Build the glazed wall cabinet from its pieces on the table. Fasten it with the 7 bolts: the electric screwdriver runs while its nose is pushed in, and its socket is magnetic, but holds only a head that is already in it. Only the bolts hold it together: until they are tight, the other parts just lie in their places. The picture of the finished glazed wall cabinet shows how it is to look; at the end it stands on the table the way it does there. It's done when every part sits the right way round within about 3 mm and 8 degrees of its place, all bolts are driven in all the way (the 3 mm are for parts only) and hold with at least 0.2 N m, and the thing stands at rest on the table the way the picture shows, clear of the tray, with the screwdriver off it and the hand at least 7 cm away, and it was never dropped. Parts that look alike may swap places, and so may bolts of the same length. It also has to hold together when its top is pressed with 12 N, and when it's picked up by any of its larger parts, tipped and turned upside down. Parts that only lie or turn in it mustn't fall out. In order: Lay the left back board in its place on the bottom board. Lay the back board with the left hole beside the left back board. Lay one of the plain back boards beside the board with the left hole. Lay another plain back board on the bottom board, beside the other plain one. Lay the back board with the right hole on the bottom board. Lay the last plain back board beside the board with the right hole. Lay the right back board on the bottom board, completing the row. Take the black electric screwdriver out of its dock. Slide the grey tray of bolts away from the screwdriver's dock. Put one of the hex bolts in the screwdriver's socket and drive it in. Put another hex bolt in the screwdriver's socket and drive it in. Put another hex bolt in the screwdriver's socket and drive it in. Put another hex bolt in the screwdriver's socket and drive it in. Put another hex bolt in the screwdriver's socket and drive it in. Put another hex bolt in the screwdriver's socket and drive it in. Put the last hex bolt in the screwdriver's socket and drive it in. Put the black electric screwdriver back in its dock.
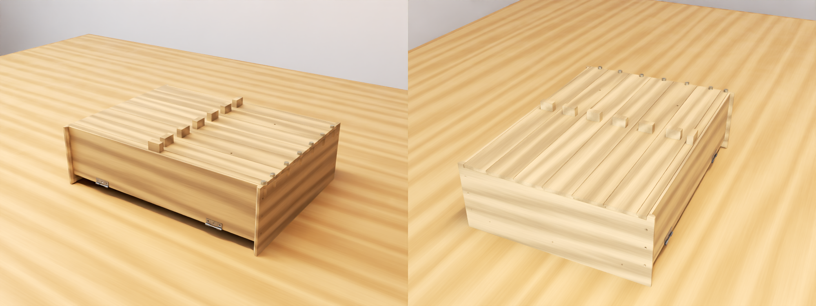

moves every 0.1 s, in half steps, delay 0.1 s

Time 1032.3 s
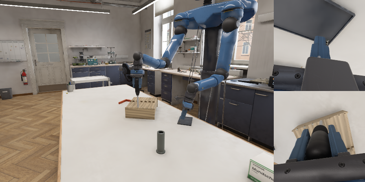C513 R498562542495598482406501535036e559521606 L578617521475597504487500401000e661542557

R500514500
R500516500
hold
R498512500500502500500
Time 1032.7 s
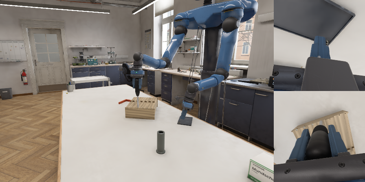C513 R498563542494598482406501535036e559521606 L578617521474597504487500401000e661542557

R498514500
hold
R500516502
hold
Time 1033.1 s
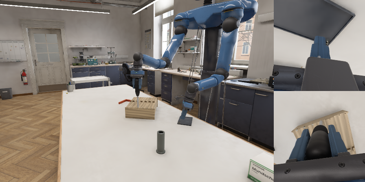C513 R498564542494598482407501536036e559521606 L578617521474597504487500401000e661542557

hold
hold
hold
R498516500502502500500
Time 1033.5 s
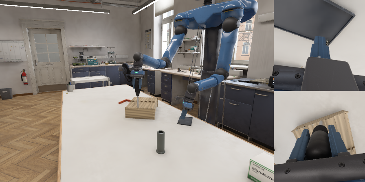C513 R498564543494598482407501536036e559521606 L578617521474597504487500401000e661542557

hold
hold
hold
R500516502
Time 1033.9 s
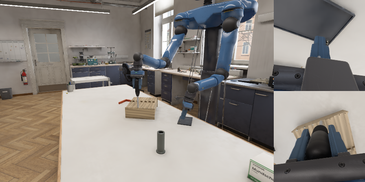C513 R498564542494598482407501537036e559521606 L578617521474597504487500401000e661542557

hold
hold
R500516500500502500500
hold
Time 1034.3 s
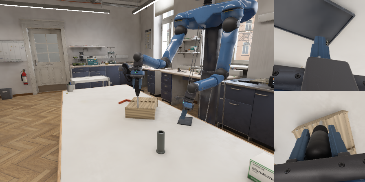C513 R498564542494598482407501537036e559521606 L578617521474597504487500401000e661542557

R500518500
hold
hold
R498516500
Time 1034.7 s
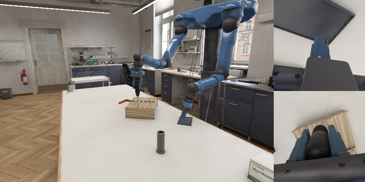C513 R498564542494598482407501538036e559521606 L578617521474597504487500401000e661542557

hold
hold
R500518502500502502500
hold
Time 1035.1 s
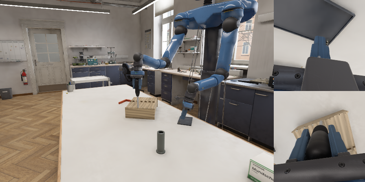C513 R498564542494598482407501538036e559521606 L578617521474597504487500401000e661542557

hold
R498516500
hold
hold
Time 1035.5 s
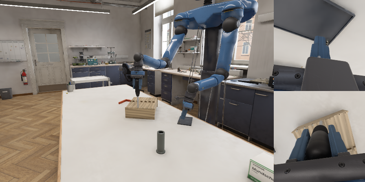C513 R498564542493598482408501538036e559521606 L578617521474597504487500401000e661542557

hold
R498518502500502500500
hold
R500516500
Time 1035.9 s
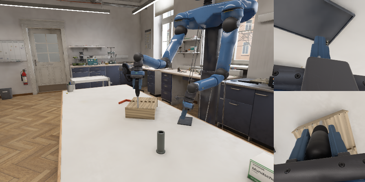C513 R498564543494598482408501539036e559521606 L578617521474597504487500401000e661542557

R500516500
hold
hold
hold
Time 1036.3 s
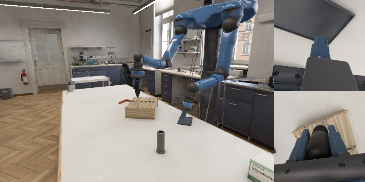C513 R498565542494598482408501539036e559521606 L578617521474597504487500401000e661542557

R498518500
R498518500500502500500
L498502500
hold
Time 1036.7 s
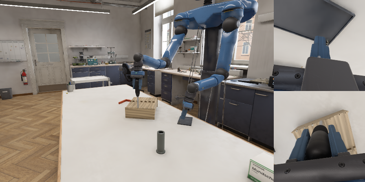C513 R498565542494598482408501539036e559521606 L578617521474597504487500401000e661542557

hold
R500516502
R500516502500502502500
hold
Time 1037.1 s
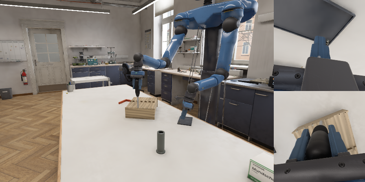C513 R498565543493598482408501540036e559521606 L578617521474597504487500401000e661542557

R498518500
hold
hold
hold
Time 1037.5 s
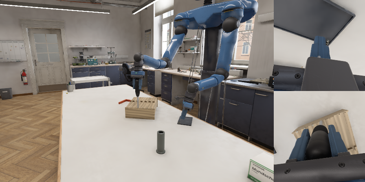C513 R498565542493598482409501540036e559521606 L578617521474597504487500401000e661542558

R498518502500502500500
hold
hold
hold
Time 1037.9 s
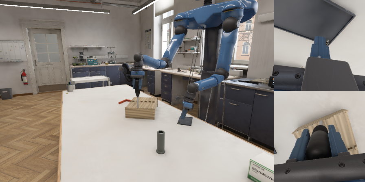C513 R498565543493598482409501541036e559521606 L578617521474597504487500401000e661542557

hold
hold
hold
hold
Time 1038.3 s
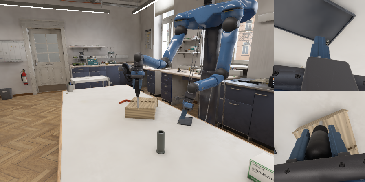C513 R498565543493598482409501541036e559521606 L578617521474597504487500401000e661542557

hold
hold
hold
hold
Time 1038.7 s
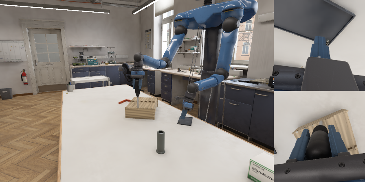C513 R498565543493598482409501541036e559521606 L578617521474597504487500401000e661542557

hold
hold
hold
hold
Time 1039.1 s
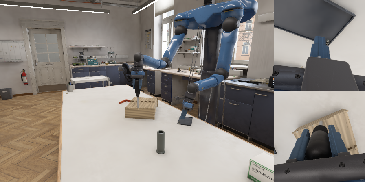C513 R498565543493598482409501541036e559521606 L578617521474597504487500401000e661542557

hold
hold
hold
hold
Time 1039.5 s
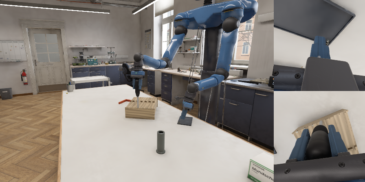C513 R498565543493598482409501541036e559521606 L578617521474597504487500401000e661542557

hold
hold
hold
hold
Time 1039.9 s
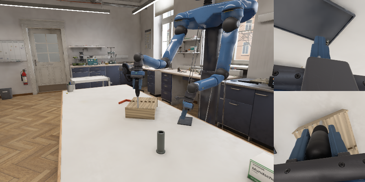C513 R498565543493598482409501541036e559521606 L578617521474597504487500401000e661542557

hold
hold
hold
hold
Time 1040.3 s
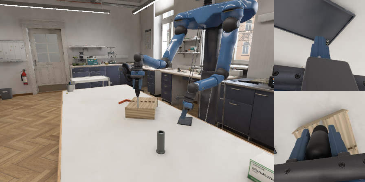C513 R498565543493598482409501541036e559521606 L578617521474597504487500401000e661542557

hold
hold
hold
hold
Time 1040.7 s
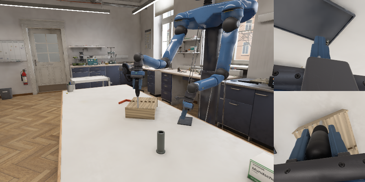C513 R498565543493598482409501541036e559521606 L578617521474597504487500401000e661542557

hold
hold
hold
hold
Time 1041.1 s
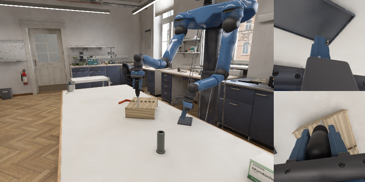C513 R498565543493598482409501541036e559521606 L578617521474597504487500401000e661542557

hold
hold
hold
hold
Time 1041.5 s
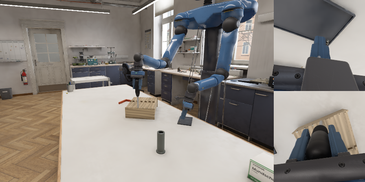C513 R498565543493598482409501541036e559521606 L578617521474597504487500401000e661542557

hold
hold
hold
hold
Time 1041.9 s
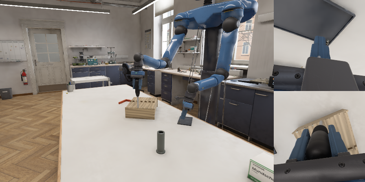C513 R498565543493598482409501541036e559521606 L578617521474597504487500401000e661542557

hold
hold
hold
hold
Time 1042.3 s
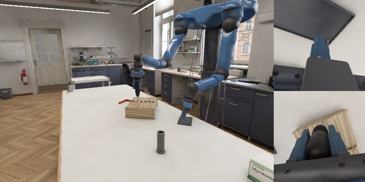C513 R498565543493598482409501541036e559521606 L578617521474597504487500401000e661542558

hold
hold
hold
hold
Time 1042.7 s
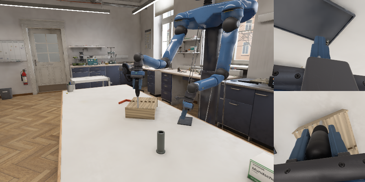C513 R498565543493598482409501541036e559521606 L578617521474597504487500401000e661542557

hold
hold
hold
hold
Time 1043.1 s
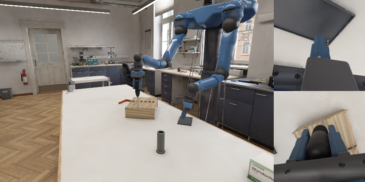C513 R498565543493598482409501541036e559521606 L578617521474597504487500401000e661542557

hold
hold
hold
hold
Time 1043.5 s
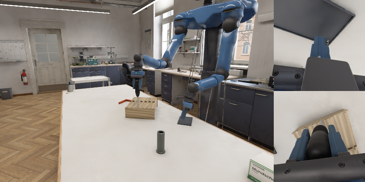C513 R498565543493598482409501541036e559521606 L578617521474597504487500401000e661542557

hold
hold
hold
hold
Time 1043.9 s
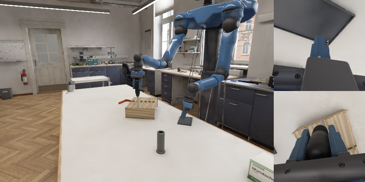C513 R498565543493598482409501541036e559521606 L578617521474597504487500401000e661542557

hold
hold
hold
hold
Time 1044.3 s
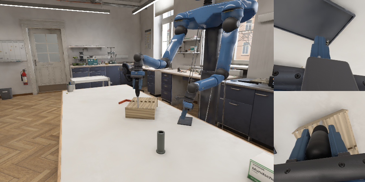C513 R498565543493598482409501541036e559521606 L578617521474597504487500401000e661542557

hold
hold
hold
hold
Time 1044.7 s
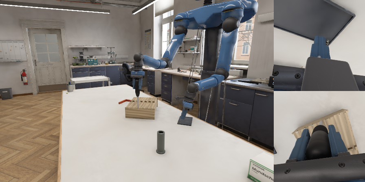C513 R498565543493598482409501541036e559521606 L578617521474597504487500401000e661542557

hold
hold
hold
hold
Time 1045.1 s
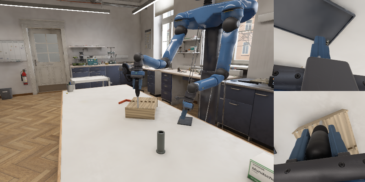C513 R498565543493598482409501541036e559521606 L578617521474597504487500401000e661542557

hold
hold
hold
hold
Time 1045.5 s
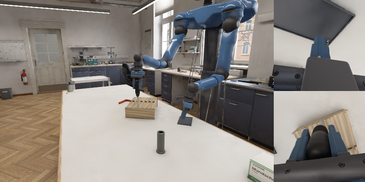C513 R498565543493598482409501541036e559521606 L578617521474597504487500401000e661542557

hold
hold
hold
hold
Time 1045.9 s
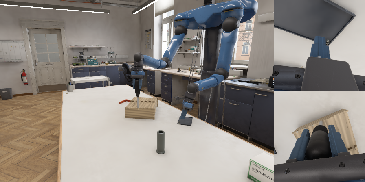C513 R498565543493598482409501541036e559521606 L578617521474597504487500401000e661542557

hold
hold
hold
hold
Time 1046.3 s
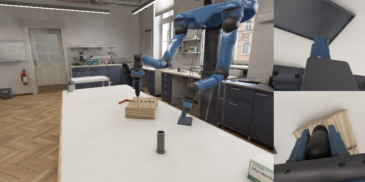C513 R498565543493598482409501541036e559521606 L578617521474597504487500401000e661542557

hold
hold
hold
hold
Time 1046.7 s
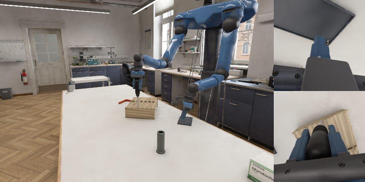C513 R498565543493598482409501541036e559521606 L578617521474597504487500401000e661542557

hold
hold
hold
hold
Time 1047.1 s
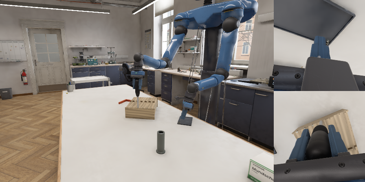C513 R498565543493598482409501541036e559521606 L578617521474597504487500401000e661542557

hold
hold
hold
hold
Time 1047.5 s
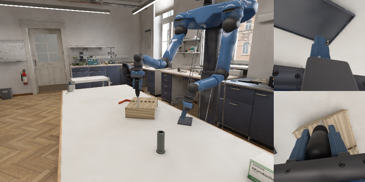C513 R498565543493598482409501541036e559521606 L578617521474597504487500401000e661542557

hold
hold
hold
hold
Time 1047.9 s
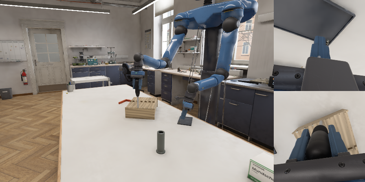C513 R498565543493598482409501541036e559521606 L578617521474597504487500401000e661542557

hold
hold
hold
hold
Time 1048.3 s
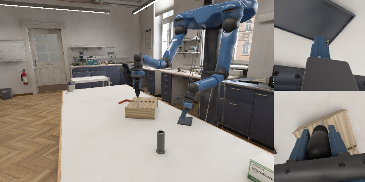C513 R498565543493598482409501541036e559521606 L578617521474597504487500401000e661542557

hold
hold
hold
hold
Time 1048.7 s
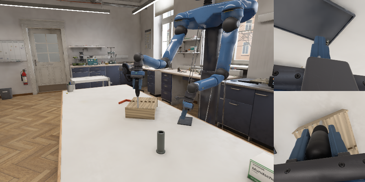C513 R498565543493598482409501541036e559521606 L578617521474597504487500401000e661542558

hold
hold
hold
hold
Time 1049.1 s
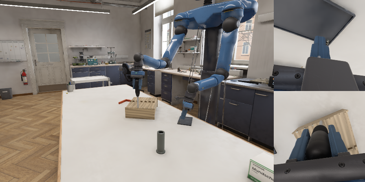C513 R498565543493598482409501541036e559521606 L578617521474597504487500401000e661542557

hold
hold
hold
hold
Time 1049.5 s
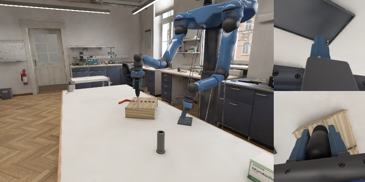C513 R498565543493598482409501541036e559521606 L578617521474597504487500401000e661542557

hold
hold
L496502500500498500500
L482504498500488500500
